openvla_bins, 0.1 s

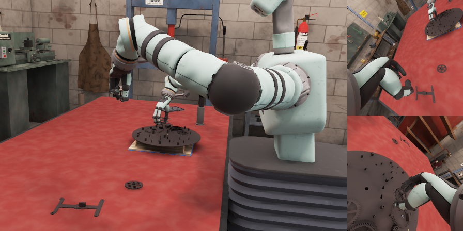R -54 28 1515, -4 97 23, -62 16 -77, 34, tips 13 16 105, 20 63 106, 5 62 106. L -142 -37 880, -6 97 24, 57 23 -79, 7, tips 14 -25 90, 15 -53 91, 5 -37 62. Base. Camera 501, 5 -97 -25

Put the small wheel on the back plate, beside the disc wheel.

130 129 137 128 128 128 101 128 128 128 128 128 128 128 128 128 128 128 128 128 128 128 22 128 128 128 128 128 128 128 128 128 128 128 128
